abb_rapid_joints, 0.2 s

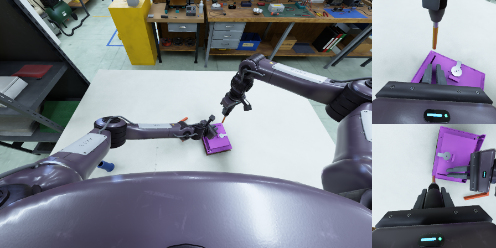R joints 82 42 -96 84 -76 -5 103, 533 -233 185, 3 2 -100, -46 89 0, 34. L joints 52 9 -103 74 -4 -23 -112, 486 -182 70, 44 -62 -64, -82 -57 -1, 10. Torso joints 822. Base. Head 0 60. Camera 123 -2 756, 50 0 -87, 0 -100 0
T_ROB_R: MoveAbsJ [82.2,42.3,-95.6,83.5,-76.3,-5.0,103.3], vmax, fine, tool0;
T_ROB_R: g_MoveTo 34.1;
T_ROB_L: MoveAbsJ [52.4,9.5,-103.1,73.9,-3.9,-23.2,-111.5], vmax, fine, tool0;
T_ROB_L: g_MoveTo 9.6;
Set_torso [822.0];
Set_base [0.0,0.0,0.0];
Set_head [0.0,60.0];

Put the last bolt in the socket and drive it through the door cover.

T_ROB_R: MoveAbsJ [86.6,42.8,-98.8,85.8,-76.7,-2.2,105.3], vmax, fine, tool0;
T_ROB_R: g_MoveTo 0.0;
T_ROB_L: MoveAbsJ [53.7,12.2,-102.5,79.0,-5.8,-25.9,-110.3], vmax, fine, tool0;
T_ROB_L: g_MoveTo 9.8;
Set_torso [825.1];
Set_base [0.1,0.0,0.0];
Set_head [0.0,60.1];
